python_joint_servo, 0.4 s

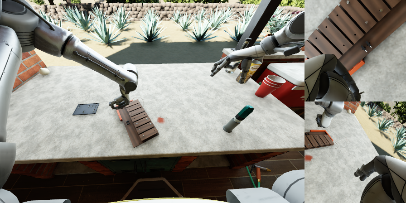R joints 122 101 -112 118 123 -52 -20, 539 -380 280, 0 0 -100, 64 77 0, 104, tips 9 -10 133, 26 112 135, 7 112 136, -11 43 71. L joints 111 40 -119 114 103 -74 13, 528 207 103, -26 85 -46, -24 40 88, 0, tips 19 -44 122, 20 -56 123, 7 -47 76, -11 -44 68. Torso joints 610. Base. Camera 136 -6 549, 69 -3 -72, -4 -100 0
right.servo_j([2.123, 1.765, -1.954, 2.066, 2.146, -0.899, -0.341])
right.gripper.move(0.104)
right.move_thumb(0.009, -0.010, 0.133)
right.move_index(0.026, 0.112, 0.135)
right.move_middle(0.007, 0.112, 0.136)
right.move_ring(-0.011, 0.043, 0.071)
left.servo_j([1.935, 0.706, -2.070, 1.984, 1.802, -1.286, 0.227])
left.gripper.move(0.000)
left.move_thumb(0.019, -0.044, 0.122)
left.move_index(0.020, -0.056, 0.123)
left.move_middle(0.007, -0.047, 0.076)
left.move_ring(-0.011, -0.044, 0.068)
torso.move(0.610)
base.move(0.000, 0.000, 0.000)

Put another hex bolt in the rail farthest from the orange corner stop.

right.servo_j([2.123, 1.764, -1.955, 2.067, 2.145, -0.897, -0.340])
right.gripper.move(0.103)
right.move_thumb(0.009, -0.010, 0.134)
right.move_ring(-0.011, 0.043, 0.070)
left.servo_j([2.027, 0.533, -2.118, 2.129, 1.623, -1.298, 0.652])
left.move_thumb(0.018, -0.046, 0.121)
left.move_index(0.020, -0.055, 0.123)
